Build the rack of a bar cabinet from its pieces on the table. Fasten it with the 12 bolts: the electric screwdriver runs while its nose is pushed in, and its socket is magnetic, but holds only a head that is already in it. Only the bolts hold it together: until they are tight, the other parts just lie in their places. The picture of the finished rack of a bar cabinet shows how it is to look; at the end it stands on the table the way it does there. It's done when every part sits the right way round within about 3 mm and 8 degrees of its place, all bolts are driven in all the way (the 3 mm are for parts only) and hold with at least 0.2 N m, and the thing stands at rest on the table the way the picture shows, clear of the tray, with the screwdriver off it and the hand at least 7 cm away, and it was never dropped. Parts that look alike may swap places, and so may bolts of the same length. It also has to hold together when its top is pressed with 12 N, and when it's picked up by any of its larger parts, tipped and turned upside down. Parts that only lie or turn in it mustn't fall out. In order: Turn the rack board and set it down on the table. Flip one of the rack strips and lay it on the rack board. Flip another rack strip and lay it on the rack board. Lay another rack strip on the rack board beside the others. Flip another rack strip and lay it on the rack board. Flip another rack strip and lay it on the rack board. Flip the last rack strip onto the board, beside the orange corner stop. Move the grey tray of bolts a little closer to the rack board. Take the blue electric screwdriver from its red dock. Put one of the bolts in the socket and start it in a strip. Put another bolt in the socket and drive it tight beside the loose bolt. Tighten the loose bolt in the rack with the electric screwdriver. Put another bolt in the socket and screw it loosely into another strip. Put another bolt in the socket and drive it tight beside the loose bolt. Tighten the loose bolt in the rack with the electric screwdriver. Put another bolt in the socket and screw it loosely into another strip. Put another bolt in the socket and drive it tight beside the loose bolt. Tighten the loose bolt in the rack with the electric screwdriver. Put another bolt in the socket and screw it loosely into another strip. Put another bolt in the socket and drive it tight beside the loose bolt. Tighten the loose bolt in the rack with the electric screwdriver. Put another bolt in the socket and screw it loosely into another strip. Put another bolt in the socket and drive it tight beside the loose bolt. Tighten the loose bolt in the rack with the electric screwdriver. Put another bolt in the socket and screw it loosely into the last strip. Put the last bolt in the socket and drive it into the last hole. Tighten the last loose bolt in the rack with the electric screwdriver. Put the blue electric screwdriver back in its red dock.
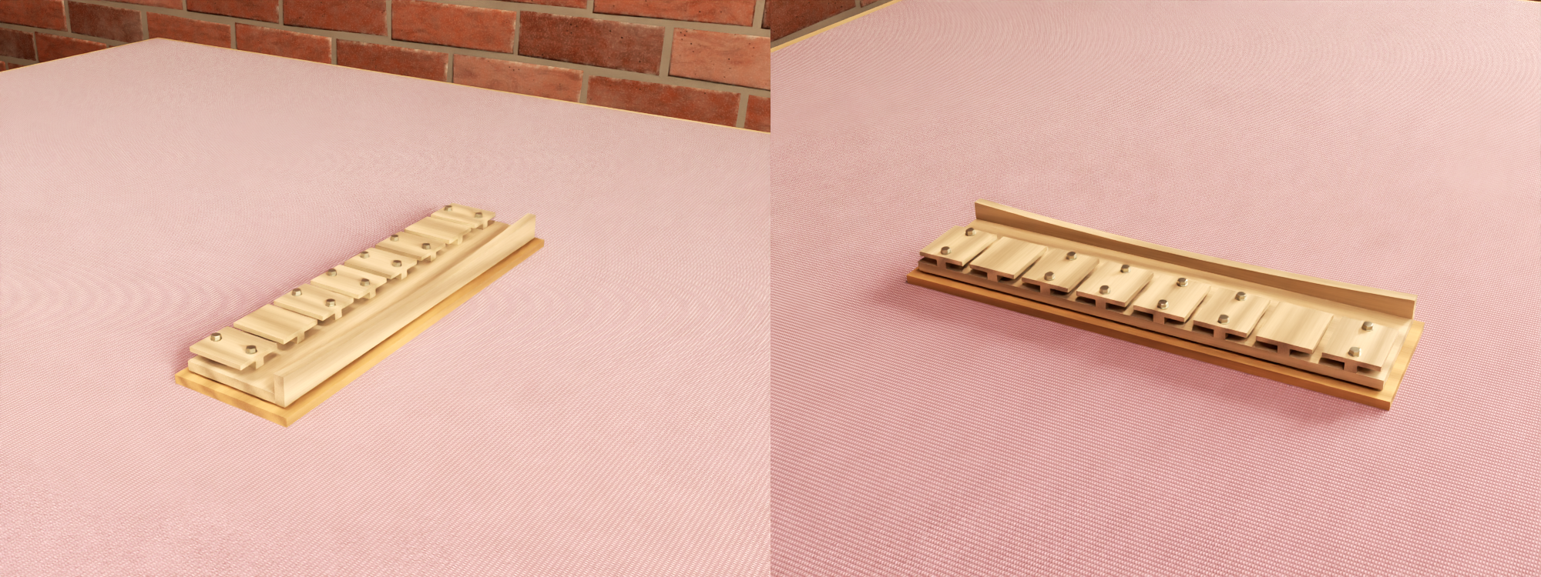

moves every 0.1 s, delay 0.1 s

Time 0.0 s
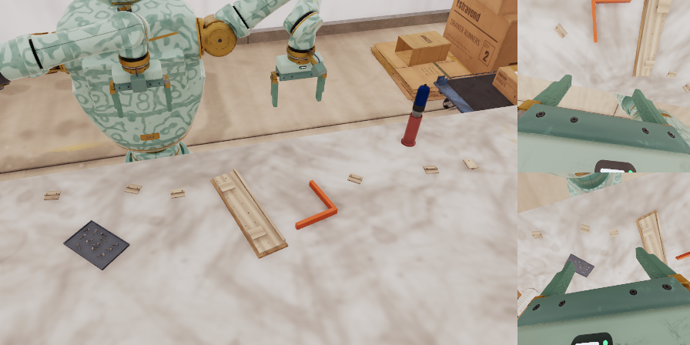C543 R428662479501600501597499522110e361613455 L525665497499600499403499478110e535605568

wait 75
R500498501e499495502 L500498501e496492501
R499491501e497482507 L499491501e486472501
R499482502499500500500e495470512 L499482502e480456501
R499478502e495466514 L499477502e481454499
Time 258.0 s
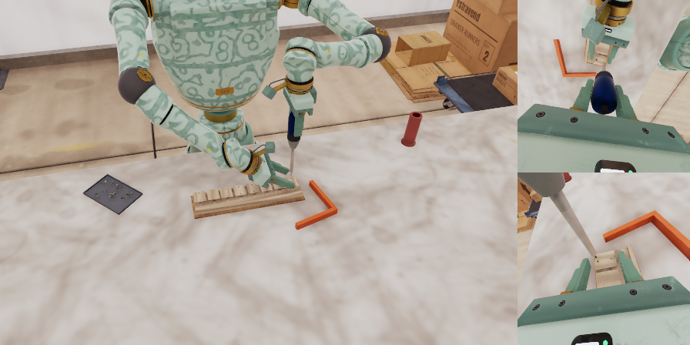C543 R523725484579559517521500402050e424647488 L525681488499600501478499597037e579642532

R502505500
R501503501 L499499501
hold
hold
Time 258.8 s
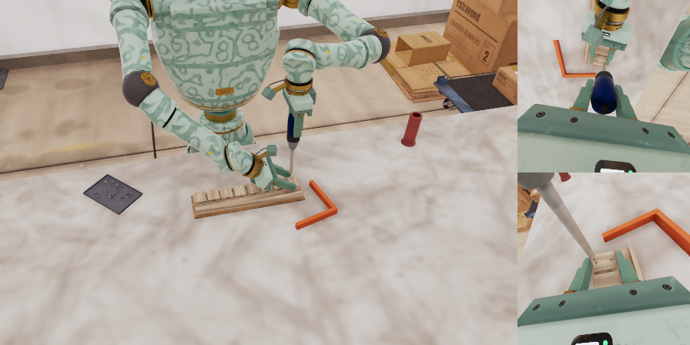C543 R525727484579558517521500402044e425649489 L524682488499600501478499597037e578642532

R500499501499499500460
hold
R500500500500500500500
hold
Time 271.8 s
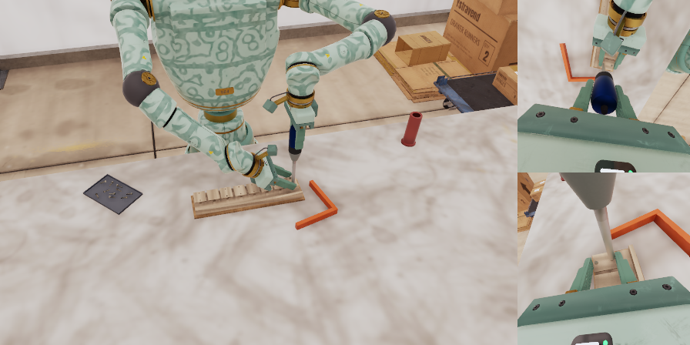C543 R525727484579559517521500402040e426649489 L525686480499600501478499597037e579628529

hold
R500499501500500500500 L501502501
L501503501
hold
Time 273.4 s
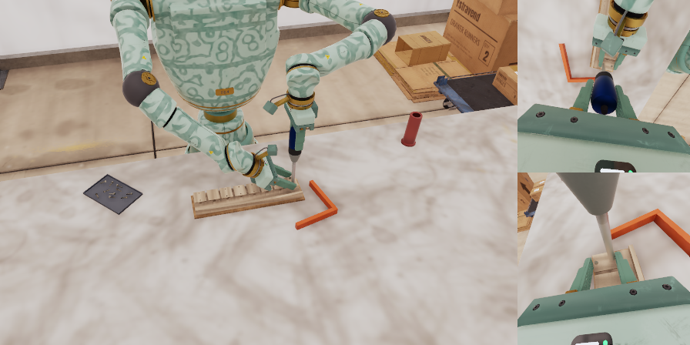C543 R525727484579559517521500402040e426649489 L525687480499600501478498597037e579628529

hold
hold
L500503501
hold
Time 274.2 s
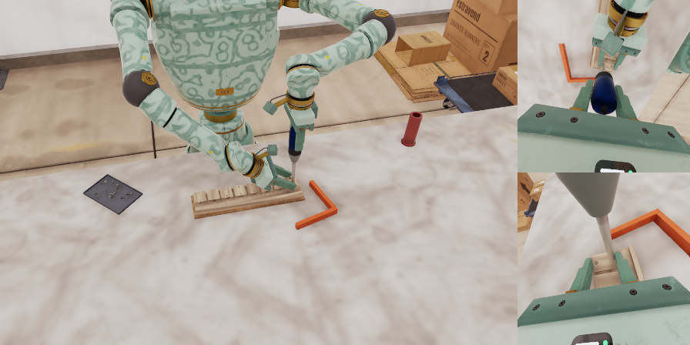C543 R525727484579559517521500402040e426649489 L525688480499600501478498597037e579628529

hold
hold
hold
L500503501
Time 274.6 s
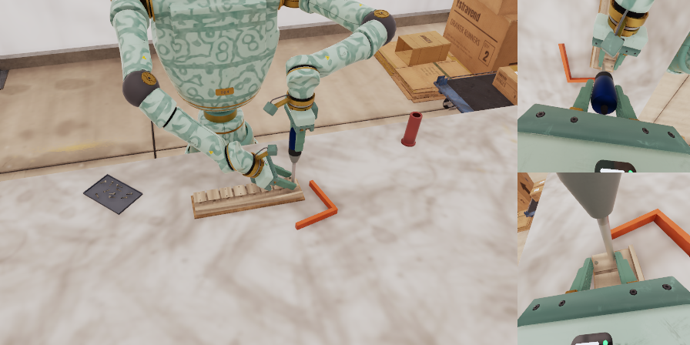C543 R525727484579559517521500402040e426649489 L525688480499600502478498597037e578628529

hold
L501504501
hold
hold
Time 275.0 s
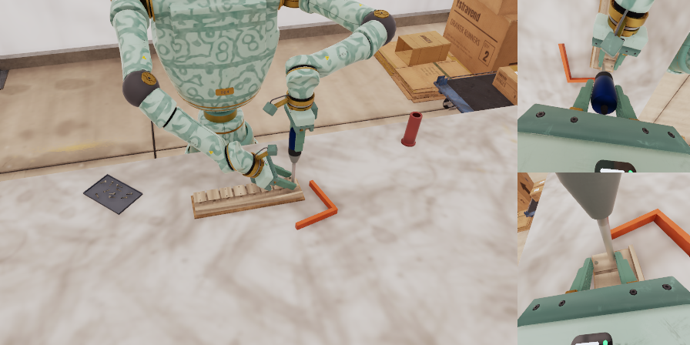C543 R525727484579559517521500402040e426649489 L525688480499600501478498597037e579628529

hold
hold
hold
hold
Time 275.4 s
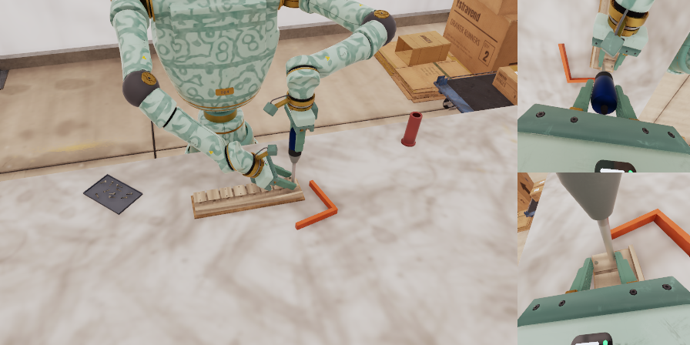C543 R525727484579559517521500402040e426649489 L525689480498600501478498597037e579628529

L500503501
hold
hold
hold
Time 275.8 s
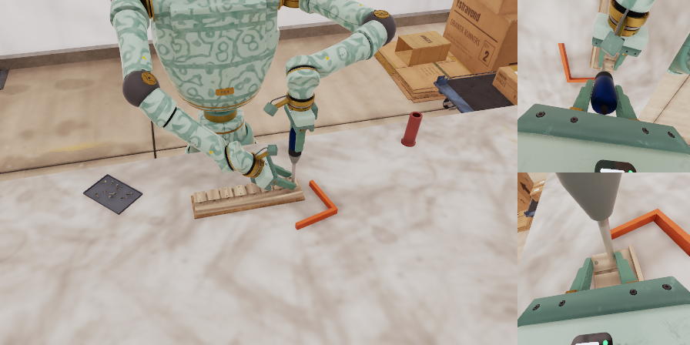C543 R525727484579559517521500402040e426649489 L525689480499600501477498597037e579628529

hold
hold
Le500497500
L501501501
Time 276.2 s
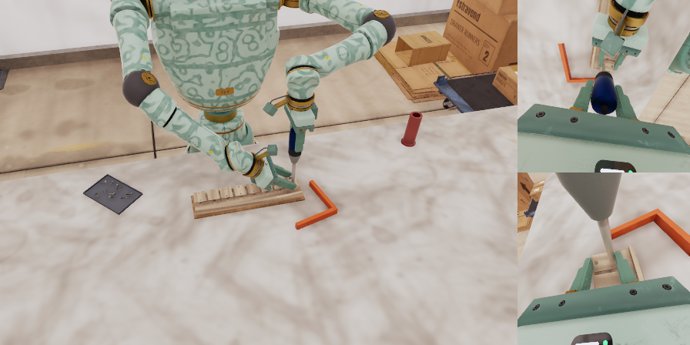C543 R525727484579559517521500402040e426649489 L525689480499600501478498597037e579628529

L500497501
L500494501
L500491501
L500486500
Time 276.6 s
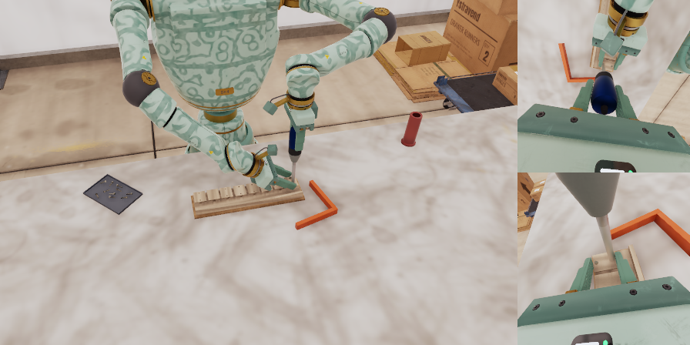C543 R525727485579559517522500402040e426649489 L525688481499600501478498597037e579626529

R499500500 L500484500
L500485500
L500485500
R499499500500500500514 L499489501
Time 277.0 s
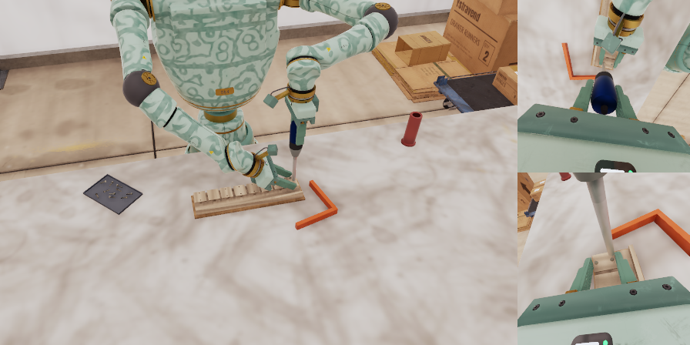C543 R525727485579559517521500402040e426649489 L526682480499600501478499597037e579623529

L499493501
hold
L500499500
hold
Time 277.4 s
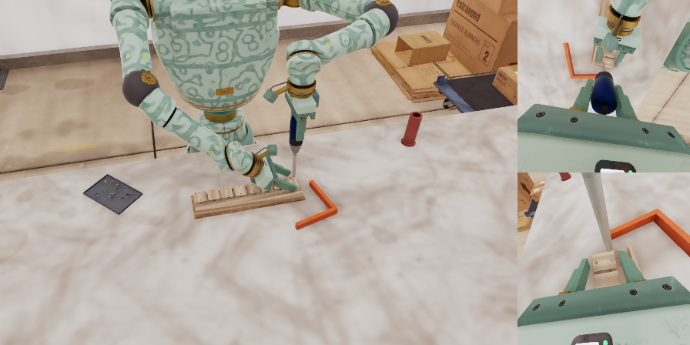C543 R525727484579559517521500402054e426649489 L525679481499600501478499597037e579621529

hold
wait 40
R498497500
R496492499
R491488498
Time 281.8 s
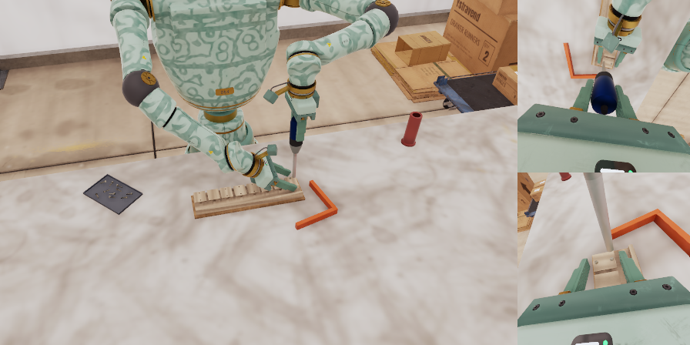C543 R525726484579559517522500402054e425649489 L525680480499600501478499597037e579621529

R484486497
R476482495
R467475493
R463469494499498500460
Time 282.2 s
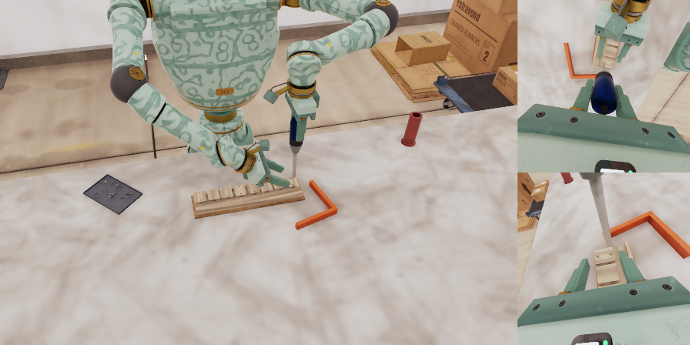C543 R518720483579559517521500402054e418643486 L525680480499600501478499597037e579621529

R464464498498495500460
R466462503497492500460
R468460507496490499488
R469459508495489499500
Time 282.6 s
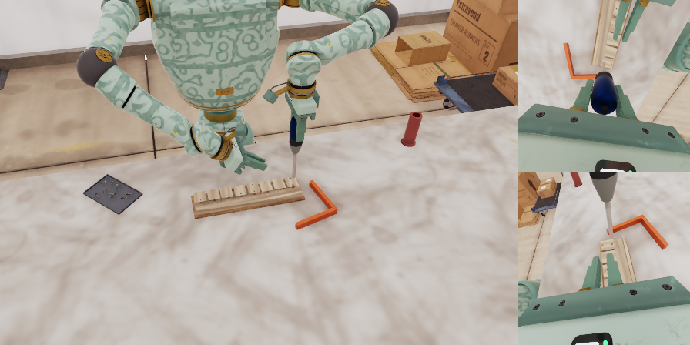C543 R502706481578559520527496404012e403629483 L525680480499600501478499597037e579621529

R469459508495489499500e473462506
R468461507495488500500
R465464507493488501500
R461468508492487502500
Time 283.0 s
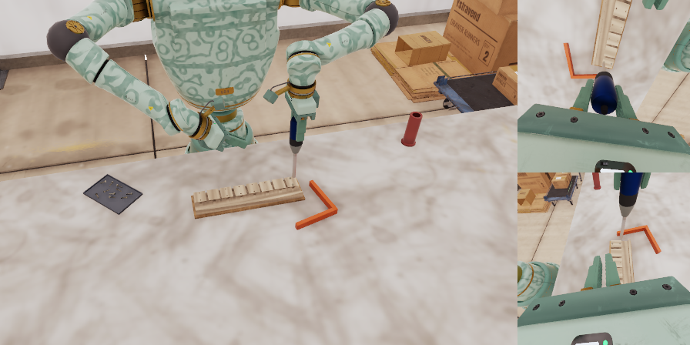C543 R489688484575560527541488410008e390613486 L525679480499600501478499597037e579621529

R457470508492487503500e467474518
R453475507491487504500e462484520
R450485506490487506500e461495521
R448495504489487507500e463502521
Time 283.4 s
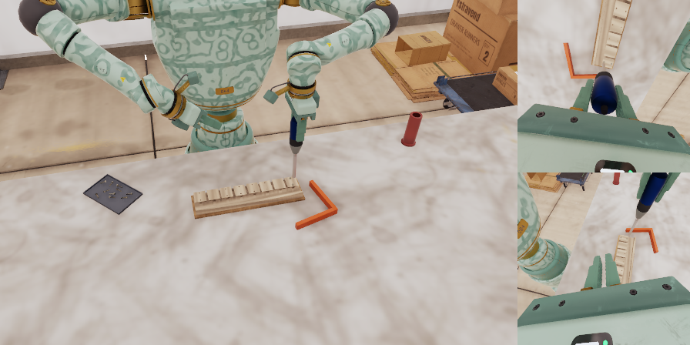C543 R473677487569565531555480419008e375602493 L525680480499600501478499597037e578621529

R448506501489488509500e466510520
R449511499489489509500e469513520
R450518500490490510500e472518519
R451523500490491511500e475520519
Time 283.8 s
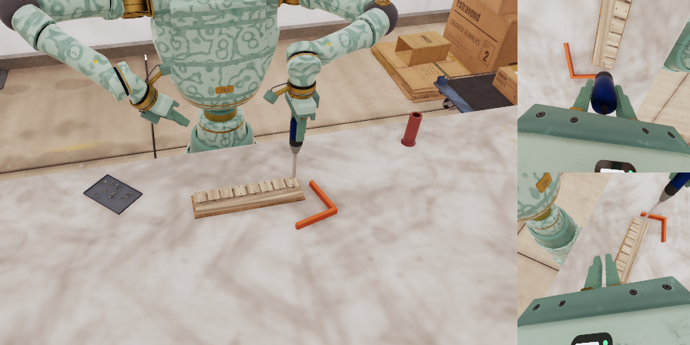C543 R448677488555578530572474436008e359605503 L525680480499600501478499597037e578621529

R453527499490493511500e478522518 Le501500500
R455528497491494511500e480521518
R455529497491494511500e485517516
R455533497491494512500
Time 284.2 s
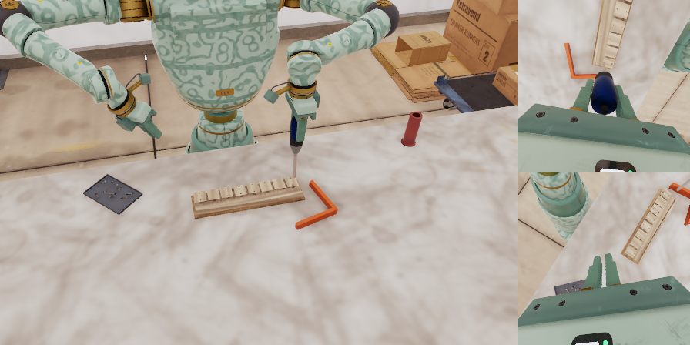C543 R428688487540589522582477448008e349614511 L525679480499600501478499597037e579621529

R455533494491495513500e488513515
R456535495491497514500
R457535496491497514500e492514512
R458534496491497514500
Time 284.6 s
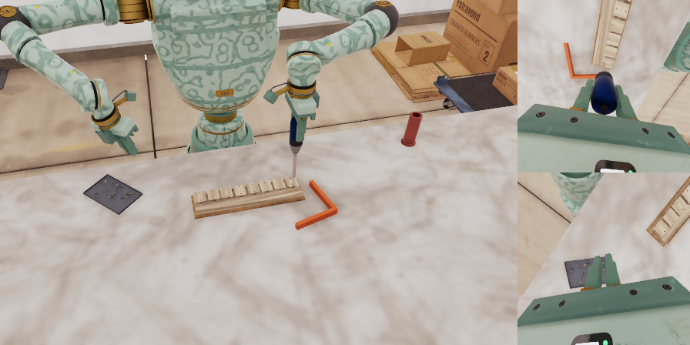C543 R409702485522597513589485456008e343621518 L525680480499600501478499597037e579622528

R457536496491498514500
R462535495493498511500e496512507
R471534496495499507500
R482529498497499504500
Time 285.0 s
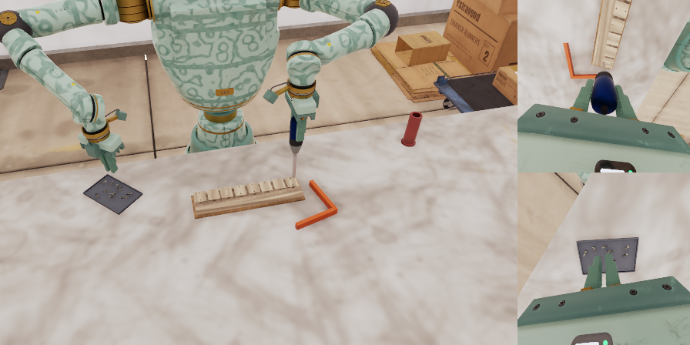C543 R392717483505600502592496460008e341626522 L525680480499600501478499597037e579621529

R493520500 L500498501
R498511500
R500504500
hold
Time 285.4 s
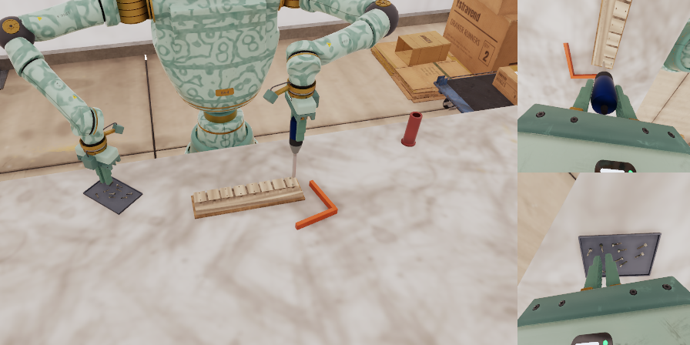C543 R387726482501600499592499461008e342629520 L525679480499600501478499597037e579621529

hold
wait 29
R500500501
R501504504
R502508506500499500500
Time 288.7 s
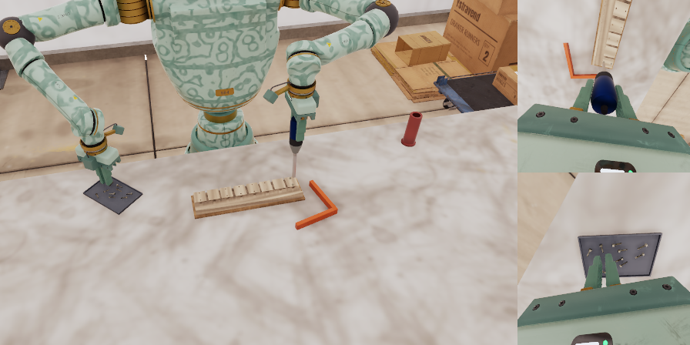C543 R388727482501600499592499461008e342629520 L525679480499600501478499597037e579621529

R501510505
R500510502
R500506501
R500503501
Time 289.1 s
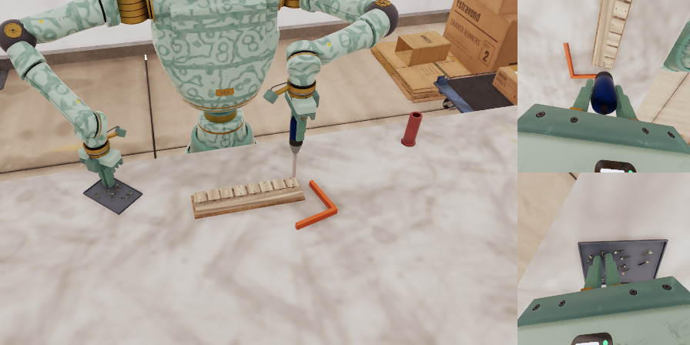C543 R388730484501600500592499462008e343630519 L525679480499600501478499597037e579621529

hold
hold
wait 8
R500499500500500500497
hold
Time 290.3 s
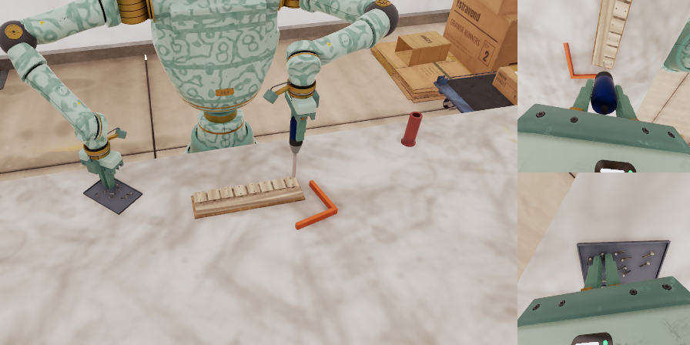C543 R388732484501600499592499462008e343630519 L525679480499600501478499597037e579621529

R500500501500500500497
R500500501
hold
hold
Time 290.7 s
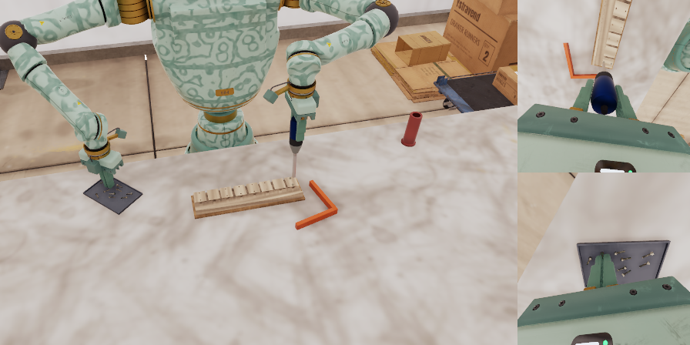C543 R388732484501600500592499462002e343630518 L525679480499600501478499597037e579621529

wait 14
R500496501 L494496501
R500492501 L487494503
R500487501 L479491504
R500483500 L472488505
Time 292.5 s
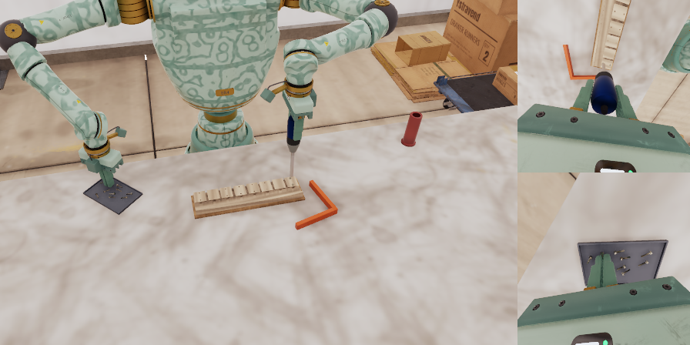C543 R388730484501600499593499462002e343630519 L523679481499600501478499597037e578621527

R507486500500504496500 L469487505
R516493501499509491500 L469487505
R526497503498515484500 L469488505
R534496505498519478500 L468488506
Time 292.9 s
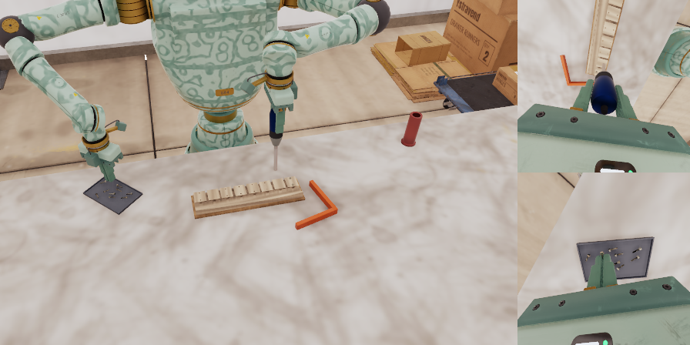C543 R391725484507600499590493456002e341629522 L510674483499600501478499597037e570616522

R537494505500521475500 L468488506
R539493505502522473500 L467487506
R540492505504521473500 L468488506
R541492505505520473500 L469488505
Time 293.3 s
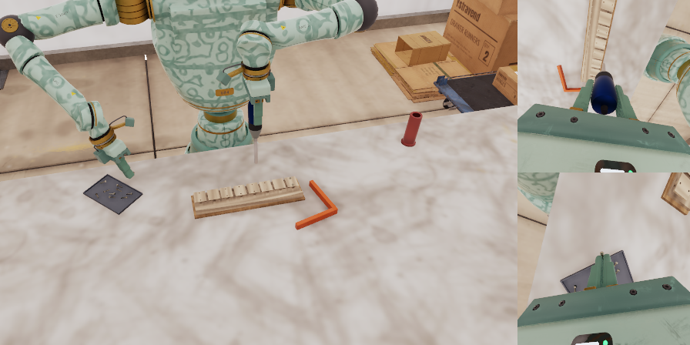C543 R407723486539592492565466432002e339630526 L496669485499600501478499597037e560611517

R541491505507518472500 L469487505
R539491505509517473500 L470488506
R535492503509515475500 L471489505
R530493503509512478500 L475491504
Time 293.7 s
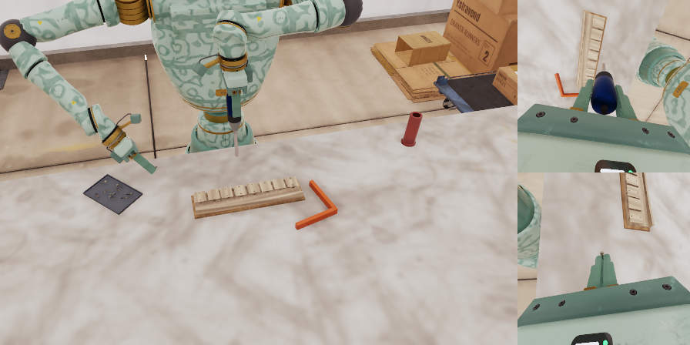C543 R425720488568572486528456414002e340634526 L483665487499600501478499597037e549607514

R528493503509511479500 L477493503
R531491504510510477500 L480499503
R534490504512510474500 L484506503
R535490504515510472500 L490509503
